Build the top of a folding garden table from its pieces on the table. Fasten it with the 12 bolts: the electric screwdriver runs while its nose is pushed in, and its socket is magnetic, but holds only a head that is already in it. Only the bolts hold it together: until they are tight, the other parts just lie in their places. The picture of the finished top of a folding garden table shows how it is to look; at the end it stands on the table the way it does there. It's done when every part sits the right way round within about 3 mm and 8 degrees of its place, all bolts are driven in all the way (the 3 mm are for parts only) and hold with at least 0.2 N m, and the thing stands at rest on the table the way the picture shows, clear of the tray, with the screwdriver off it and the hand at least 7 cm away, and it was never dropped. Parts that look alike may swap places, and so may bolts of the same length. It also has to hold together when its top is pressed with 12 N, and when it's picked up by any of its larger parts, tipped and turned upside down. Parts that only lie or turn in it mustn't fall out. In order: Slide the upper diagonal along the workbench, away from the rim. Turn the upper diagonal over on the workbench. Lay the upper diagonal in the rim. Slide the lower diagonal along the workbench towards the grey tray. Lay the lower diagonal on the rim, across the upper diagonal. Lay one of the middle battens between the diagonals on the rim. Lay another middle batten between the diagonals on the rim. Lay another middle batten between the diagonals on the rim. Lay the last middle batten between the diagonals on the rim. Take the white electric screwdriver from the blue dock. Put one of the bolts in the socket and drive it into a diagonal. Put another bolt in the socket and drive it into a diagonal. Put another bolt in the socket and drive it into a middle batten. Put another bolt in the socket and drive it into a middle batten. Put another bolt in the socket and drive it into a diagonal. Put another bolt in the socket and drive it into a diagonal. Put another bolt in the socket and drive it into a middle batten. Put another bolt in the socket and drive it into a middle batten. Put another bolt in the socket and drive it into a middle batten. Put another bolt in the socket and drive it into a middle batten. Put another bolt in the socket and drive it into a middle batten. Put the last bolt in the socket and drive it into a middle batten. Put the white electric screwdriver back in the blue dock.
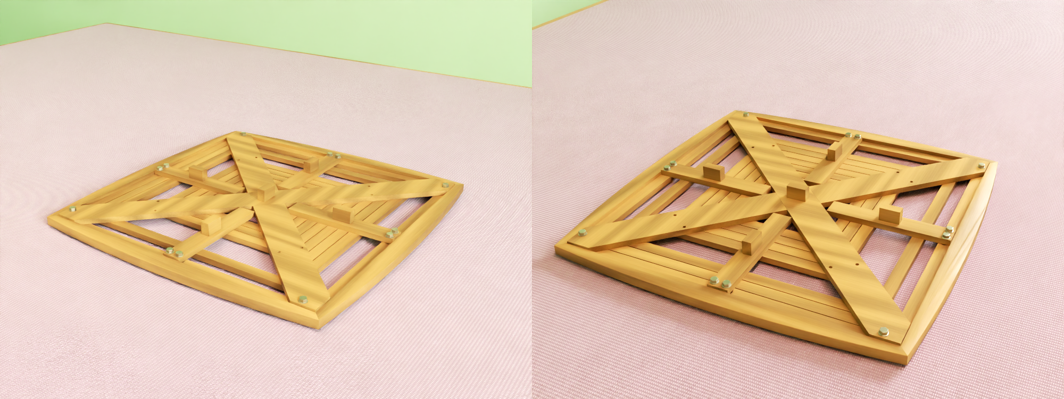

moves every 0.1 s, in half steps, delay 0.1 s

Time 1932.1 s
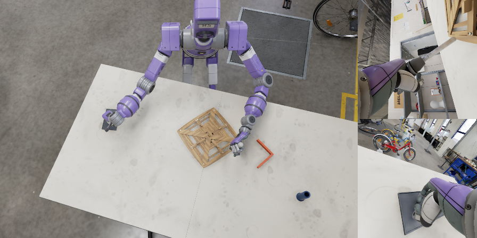C566 R373916425495600495426500567000t517537606i519558608m507544568r490540563e437874474 L572881358518522404591534525000t535436602i520462567m506462566r491465560e618876477

R481490447497460501500r500500502
R484492464496460503500m500499504r500500501 Lm499492494
R490496484496460503500m500500502r500500501
R495500502497462501500
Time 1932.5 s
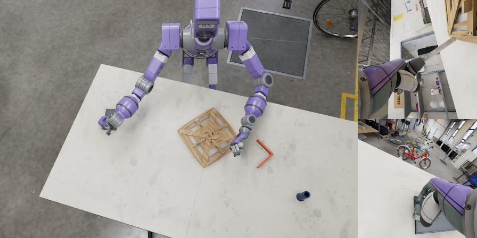C566 R370914418496600492410499543000t517537606i519558608m506543573r490540566e435874474 L572881358518522404591534525000t535436602i520462567m505462566r490465560e618876477

R499500511497462501500m500500501
R500502513497460501500
R500500513497460501500
R498500513497462501500 Lm500492494
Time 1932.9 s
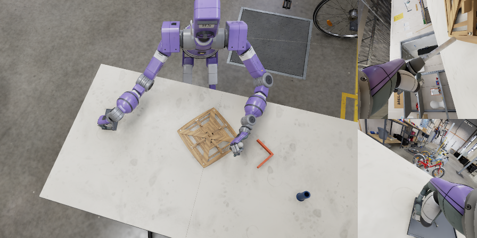C566 R370914420497599490401499517000t517537606i519558608m506543574r490540566e434882484 L572881358518522404591534525000t535436602i520462567m505462566r490465560e618876477

R498500513498462499500
R498502513496462498500
R498502513496462498500
R498502513498462499500 Lm501492494
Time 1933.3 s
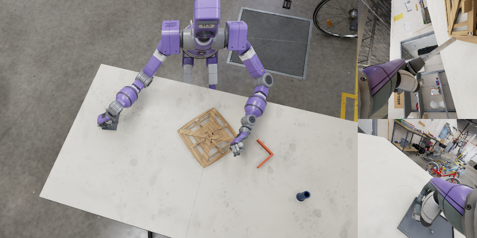C566 R370915422501599488401500489000t517537606i519558608m506543574r490540566e431886494 L572881358518522404591534525000t535436602i520462567m505462566r490465560e618876477

R499500511498462499500
R499500511496462498500
R498502513496462498500
R498500513498462499500
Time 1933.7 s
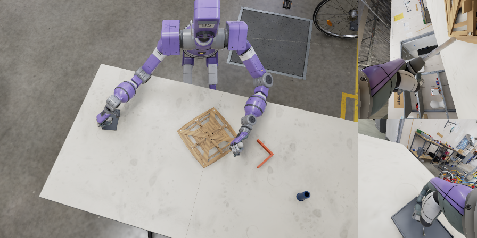C566 R370915424505599487407500462000t517537606i519558608m506543574r490540566e428887502 L572881358518522404591534525000t535436602i520462567m506462566r490465560e618876477

R498500513498462499500
R498500510498462499500
R498502513496460498500 Lm499492493
R498502513497462496500
